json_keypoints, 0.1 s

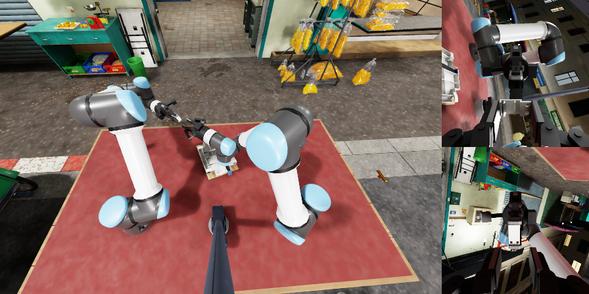R 471 139 261, 67 74 -10, -74 64 -22, 32. L 537 211 252, -65 -75 9, -11 21 97, 35. Camera -89 -5 852, 56 -4 -83, -6 -100 0
{"right": {"points": [391.4, 50.5, 272.7, 490.7, 122.6, 267.0, 452.0, 156.0, 255.6]}, "left": {"points": [615.1, 301.6, 241.3, 533.7, 217.2, 278.5, 539.7, 205.6, 225.5]}}

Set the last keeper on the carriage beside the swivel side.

{"right": {"points": [407.0, 62.9, 267.0, 506.8, 134.9, 262.5, 465.7, 169.8, 250.0]}, "left": {"points": [615.2, 301.4, 241.3, 534.3, 215.9, 273.7, 539.2, 206.5, 230.3]}}
